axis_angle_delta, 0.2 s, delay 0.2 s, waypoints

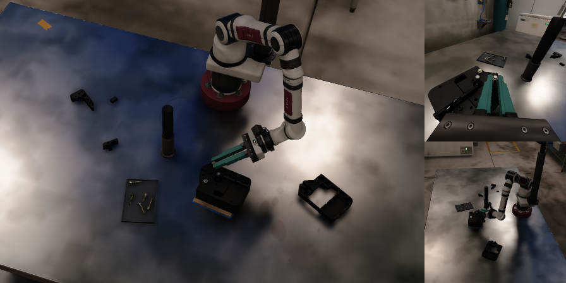R 362 70 102, 49 -78 -39, -85 -53 0, 11. Camera 1371 277 1568, -59 -13 -80, -29 96 5

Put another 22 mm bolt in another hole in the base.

position: 0.1 -0.1 -0.2; rotation: 0.75 0.66 0.07 0.2; gripper: 0.0
